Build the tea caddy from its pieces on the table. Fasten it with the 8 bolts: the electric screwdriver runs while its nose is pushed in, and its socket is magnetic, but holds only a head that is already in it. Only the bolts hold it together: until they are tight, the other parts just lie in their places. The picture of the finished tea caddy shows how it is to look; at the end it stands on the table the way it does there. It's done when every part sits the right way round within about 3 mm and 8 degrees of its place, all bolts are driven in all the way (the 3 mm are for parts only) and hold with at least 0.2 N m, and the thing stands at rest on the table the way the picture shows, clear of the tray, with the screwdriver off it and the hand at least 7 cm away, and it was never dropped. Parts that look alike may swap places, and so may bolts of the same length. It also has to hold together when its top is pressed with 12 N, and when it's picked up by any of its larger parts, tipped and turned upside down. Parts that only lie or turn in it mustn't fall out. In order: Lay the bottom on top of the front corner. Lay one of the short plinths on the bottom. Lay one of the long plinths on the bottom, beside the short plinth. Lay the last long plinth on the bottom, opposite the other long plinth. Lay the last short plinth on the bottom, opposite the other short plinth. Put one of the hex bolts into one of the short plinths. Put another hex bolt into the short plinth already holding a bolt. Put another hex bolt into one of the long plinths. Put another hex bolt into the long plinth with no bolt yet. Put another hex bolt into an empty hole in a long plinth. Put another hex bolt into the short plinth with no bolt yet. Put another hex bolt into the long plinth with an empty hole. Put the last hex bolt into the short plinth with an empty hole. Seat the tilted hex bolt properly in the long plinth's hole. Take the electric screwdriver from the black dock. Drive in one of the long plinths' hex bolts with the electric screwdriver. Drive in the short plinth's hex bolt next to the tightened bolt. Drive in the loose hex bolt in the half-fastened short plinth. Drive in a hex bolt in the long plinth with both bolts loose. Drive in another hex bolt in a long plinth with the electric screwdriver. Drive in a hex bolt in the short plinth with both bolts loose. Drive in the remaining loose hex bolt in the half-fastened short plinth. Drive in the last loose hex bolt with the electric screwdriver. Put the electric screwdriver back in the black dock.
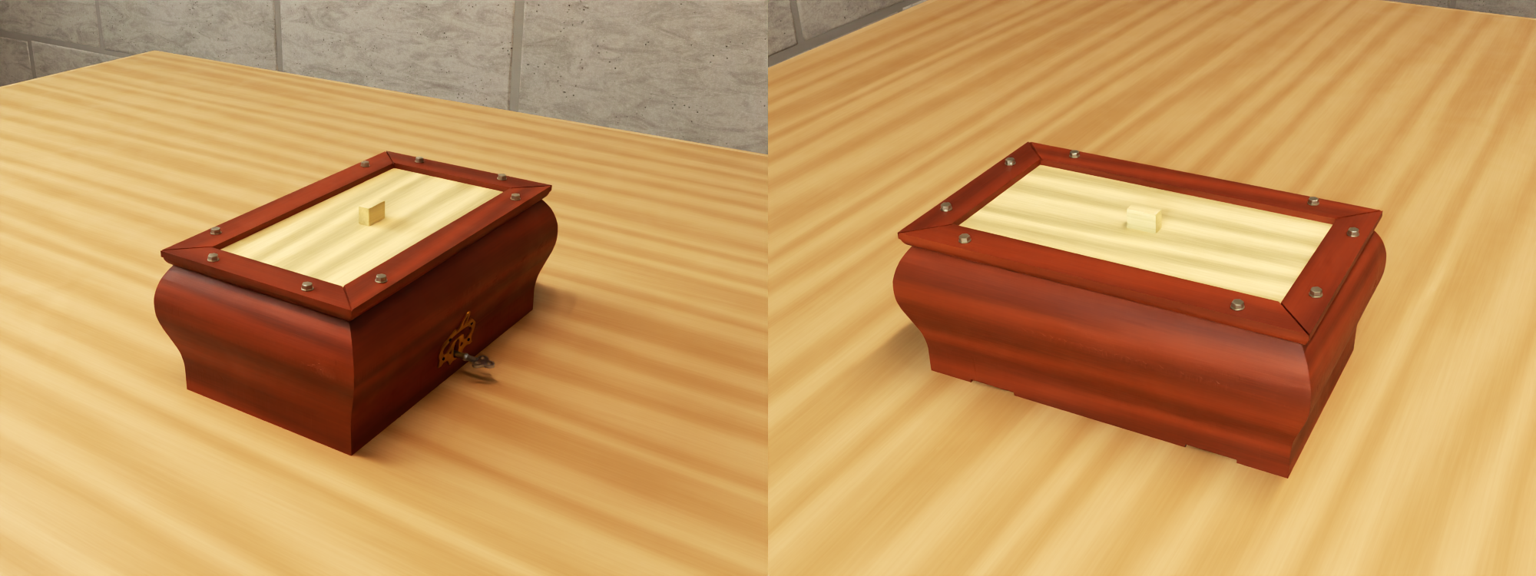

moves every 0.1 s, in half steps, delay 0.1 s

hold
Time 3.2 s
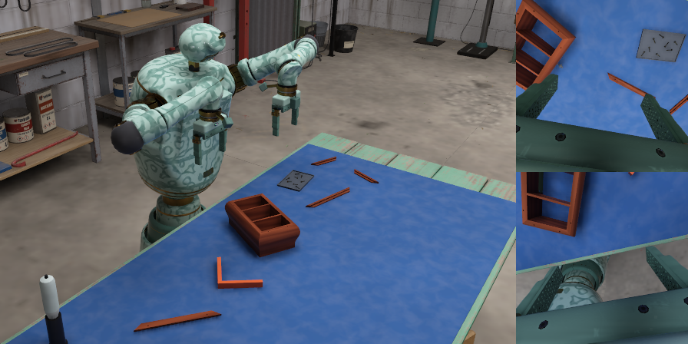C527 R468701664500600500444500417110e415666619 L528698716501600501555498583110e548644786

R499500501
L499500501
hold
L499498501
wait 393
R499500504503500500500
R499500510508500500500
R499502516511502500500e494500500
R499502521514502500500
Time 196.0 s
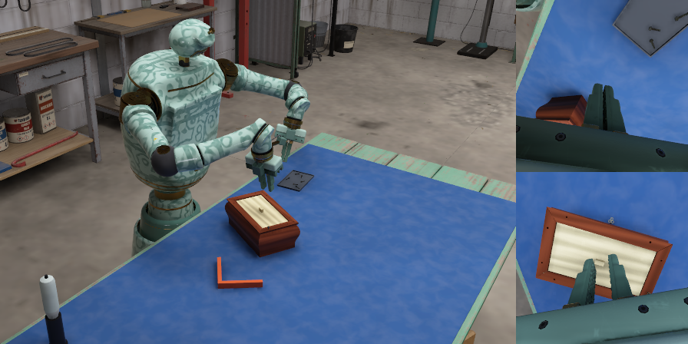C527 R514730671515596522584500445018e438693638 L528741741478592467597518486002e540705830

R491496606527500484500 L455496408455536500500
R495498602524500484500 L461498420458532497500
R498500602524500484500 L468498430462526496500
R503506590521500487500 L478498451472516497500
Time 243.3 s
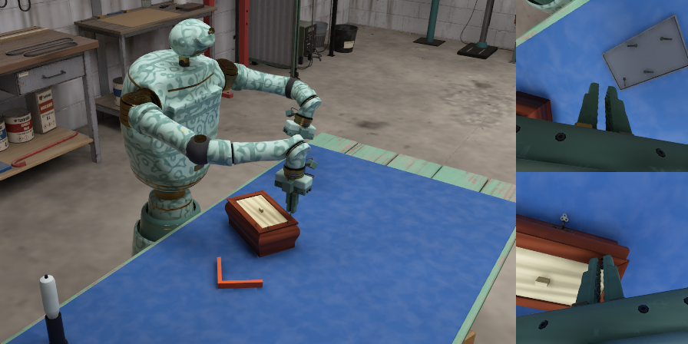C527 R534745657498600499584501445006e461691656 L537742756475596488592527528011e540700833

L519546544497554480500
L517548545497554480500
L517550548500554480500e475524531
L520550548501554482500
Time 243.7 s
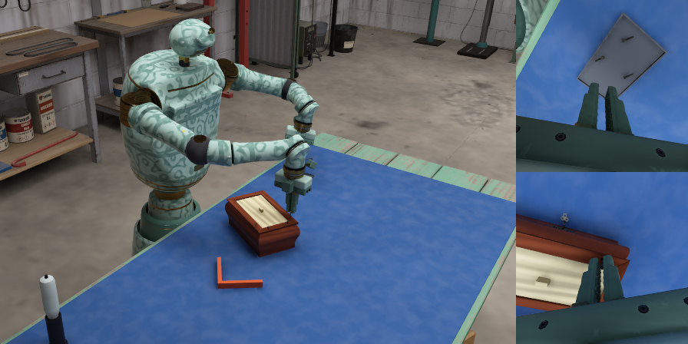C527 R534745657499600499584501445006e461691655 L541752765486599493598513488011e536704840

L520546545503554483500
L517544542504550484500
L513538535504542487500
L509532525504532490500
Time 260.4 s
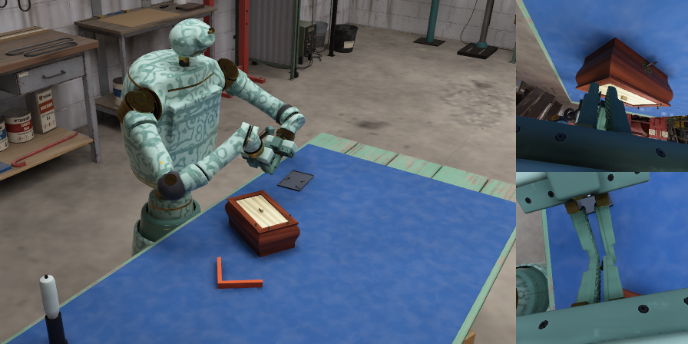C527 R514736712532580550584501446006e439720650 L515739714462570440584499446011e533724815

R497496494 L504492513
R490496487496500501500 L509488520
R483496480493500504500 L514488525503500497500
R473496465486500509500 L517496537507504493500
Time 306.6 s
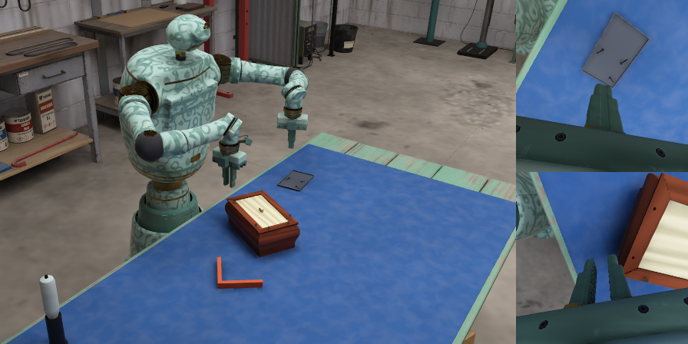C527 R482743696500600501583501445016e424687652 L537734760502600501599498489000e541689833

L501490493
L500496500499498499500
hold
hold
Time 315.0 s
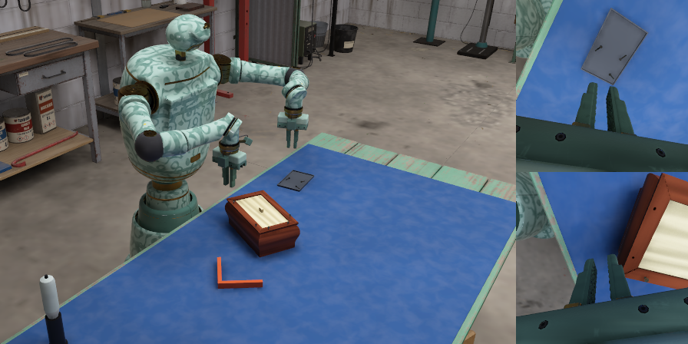C527 R482743696500600501583501445016e424687652 L538735760502600500597498477014e541690832

L503556517500556500500e487558516
L503562517500560500500
L503562517500560500500
L500562517500558500500
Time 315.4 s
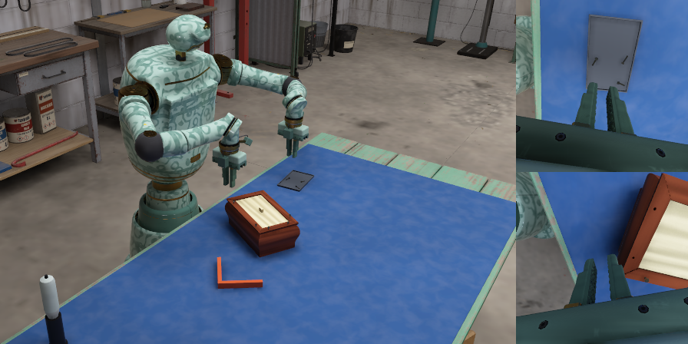C527 R482743696500600501583501445016e424687652 L539747764501600500579499439014e538701836

L499562516500556500500
L500560514500554500500
L500554511499546499500
L500546508499534499500
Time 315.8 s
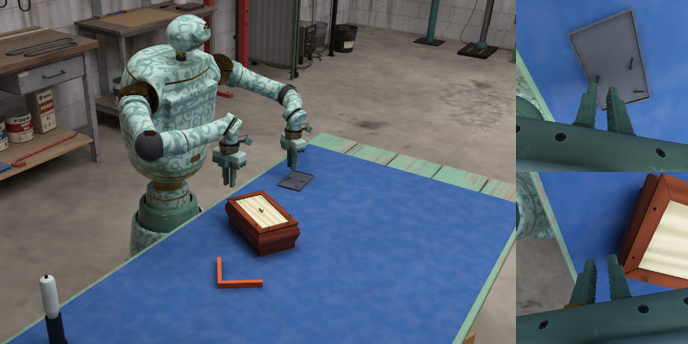C527 R482743696500600501583501445016e424687652 L539761767500600500546500411014e534711839

L500532506500520500500
L500520503
L499508501500502500500
L499502501
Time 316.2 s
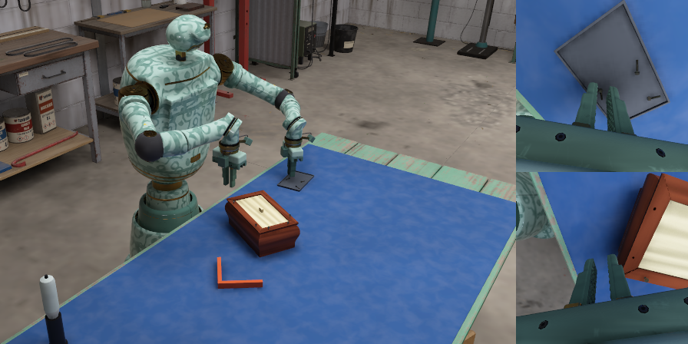C527 R482743696500600501583501445016e424687652 L539769768500600500530500405014e532716840

hold
hold
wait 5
L500502500
L500506500499500499500
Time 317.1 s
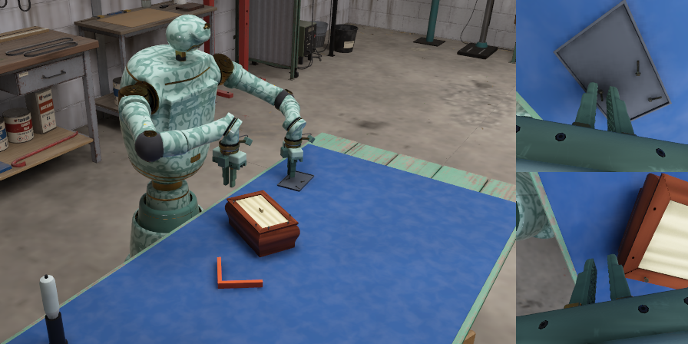C527 R482743696500600501583501445016e424687652 L539769768500600500530500405014e532716840

L499510501
L499510501
L500510500500500497500
L500506500
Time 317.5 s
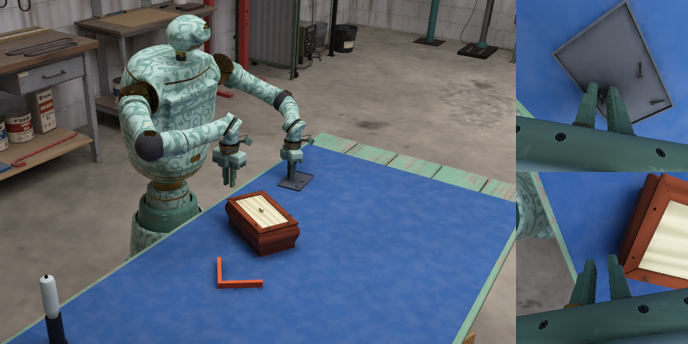C527 R482743696500600501583501445016e424687652 L539771768501600499530499405014e531718841

hold
L500502500
L500504500
hold
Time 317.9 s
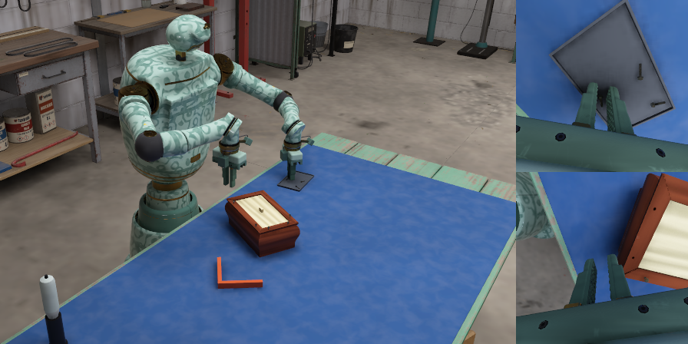C527 R482743696500600501583501445016e424687652 L539772768501600499530499405014e531718840

L499502501
hold
L499504501500500500496
hold
L499502499500500500497
hold
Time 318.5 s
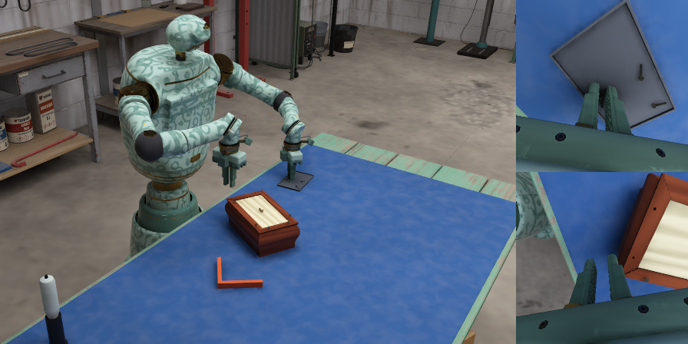C527 R482743696500600501583501445016e424687652 L539773769501600499530499405010e530718841

L500502500500500500497
hold
hold
L500502500500500500506
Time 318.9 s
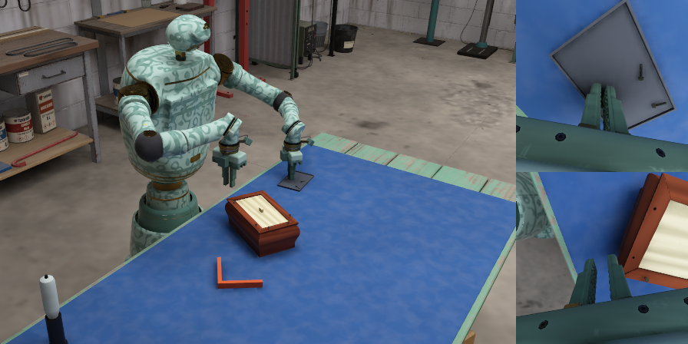C527 R482743696500600501583501445016e424687652 L539773768501600499530499405006e531718840

hold
hold
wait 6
Le513474501
hold
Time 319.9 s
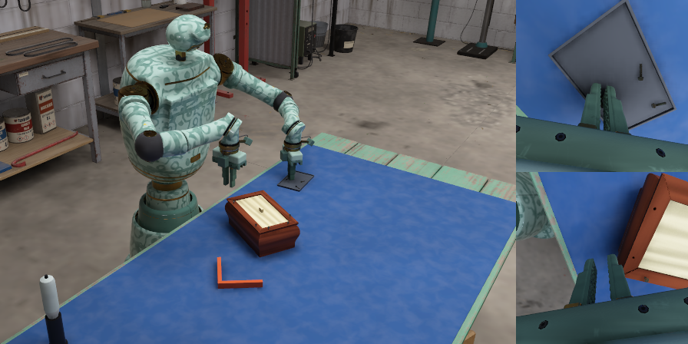C527 R482743696500600501583501445016e424687652 L539773768501600499530499405006e531718840

L499502501
hold
hold
hold
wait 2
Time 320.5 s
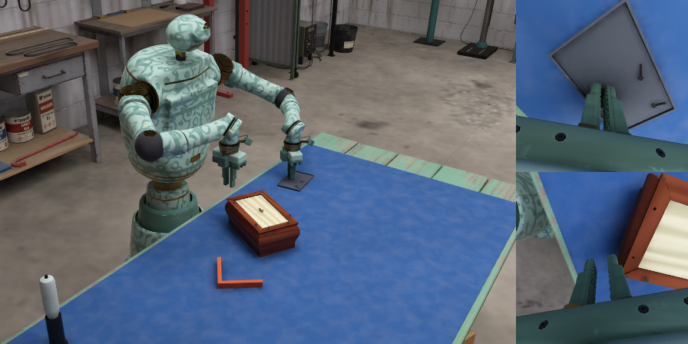C527 R482743696500600501583501445016e424687652 L539773768501600499530499405006e532715840

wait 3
L499500501
L499496501
L501494499
L507494496
L511498494
L513498493
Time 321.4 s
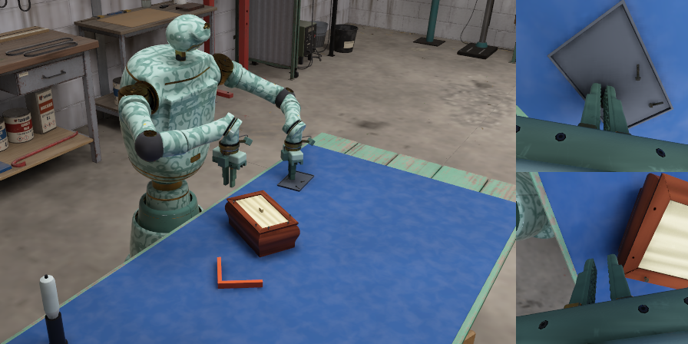C527 R482743696500600501583501445016e424687652 L540772768501600499530499405006e533715840

L513498493
L511498494
L507500496
L504502499
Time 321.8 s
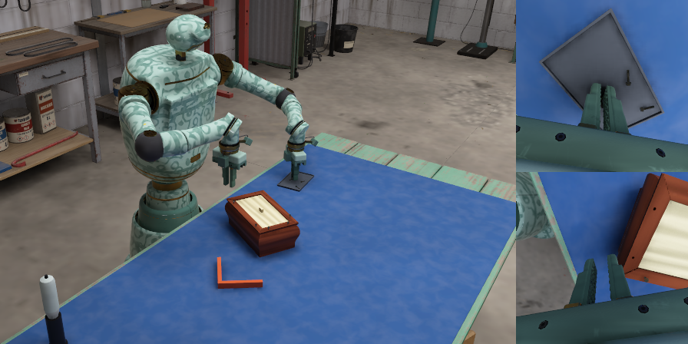C527 R482743696500600501583501445016e424687652 L543772766501600499530499405006e533714838

L501504501500500500514
L499502501500500500507
hold
L500498500500500500496
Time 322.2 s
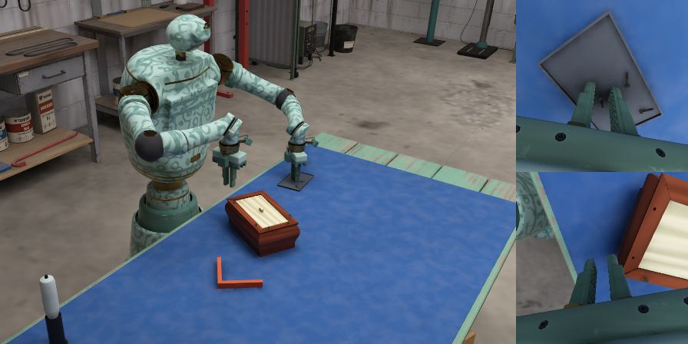C527 R482743696500600501583501445016e424687652 L543773766501600499530499405013e533715838

hold
L499498501500500500497
L497498500
L494496500
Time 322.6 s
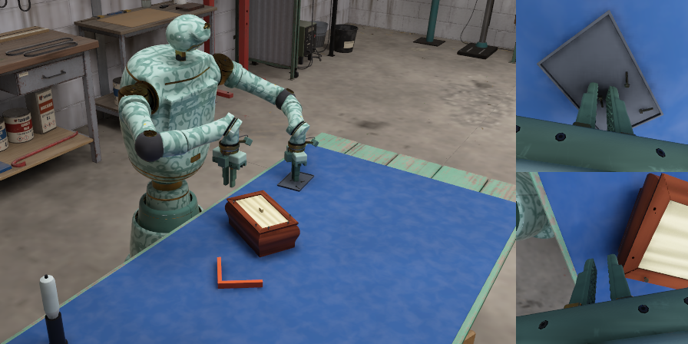C527 R482743696500600501583501445016e424687652 L543772766501600499530499405013e533715838

L490496499
L486498497
L483500494
L483500494
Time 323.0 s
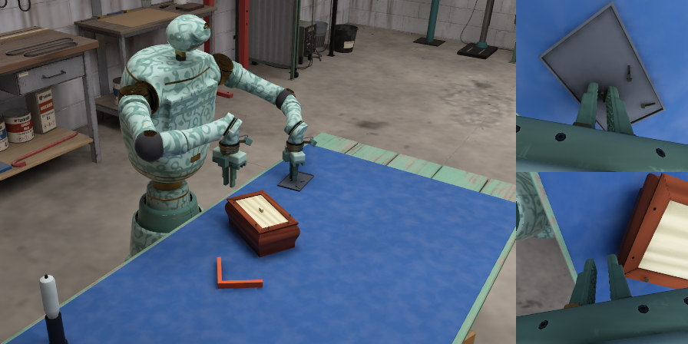C527 R482743696500600501583501445016e424687652 L541772766501600499530499405013e533715838

L484500496
L484500496
L487500499
L493500499
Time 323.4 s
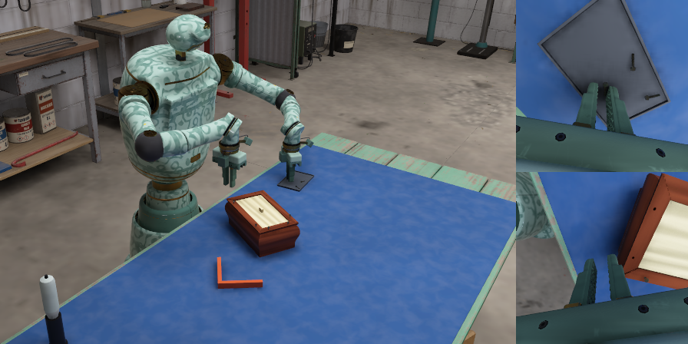C527 R482743696500600501583501445016e424687652 L538772765501600499530499405013e533715837

L497502500
L499504499
hold
L500502500
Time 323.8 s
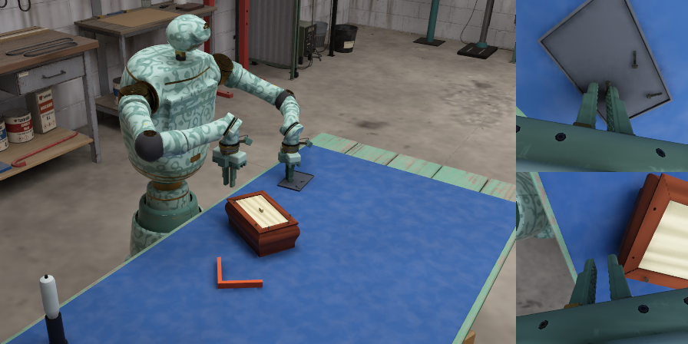C527 R482743696500600501583501445016e424687652 L537773765501600499530499405013e533715837

L500502500500500500497
hold
L499502501500500500497
hold
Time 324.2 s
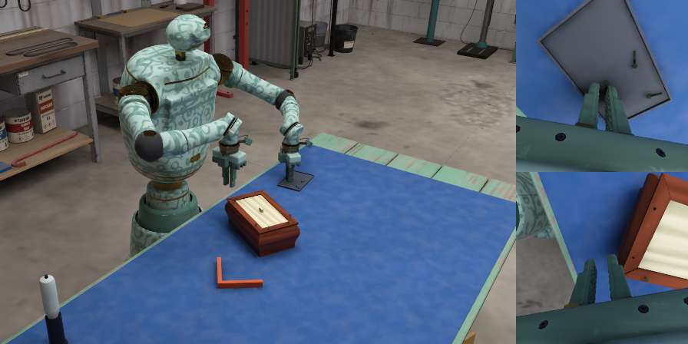C527 R482743696500600501583501445016e424687652 L537773765501600499530499405004e533715837

L499502501500500500497
hold
hold
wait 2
L500502500500500500506
